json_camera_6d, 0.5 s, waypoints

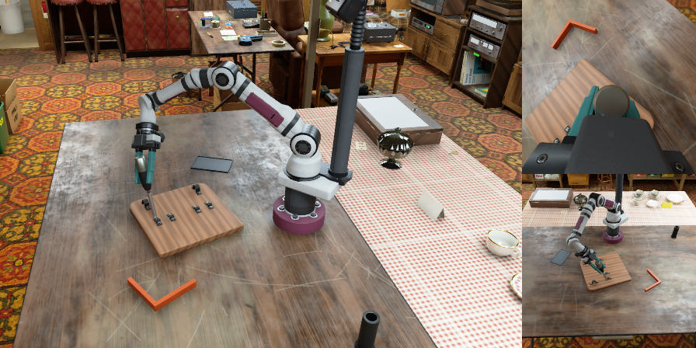R -358 18 1431, -3 99 -15, -92 3 39, 32. Camera 932, 3 -85 -52
{"arm": {"position": [-0.358, 0.018, 1.431], "rotation": [-0.395, -0.150, -0.906, -0.918, 0.032, 0.395], "gripper": 0.032}}

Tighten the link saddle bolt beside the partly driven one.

{"arm": {"position": [-0.358, 0.024, 1.433], "rotation": [-0.394, -0.149, -0.907, -0.918, 0.030, 0.395], "gripper": 0.000}}
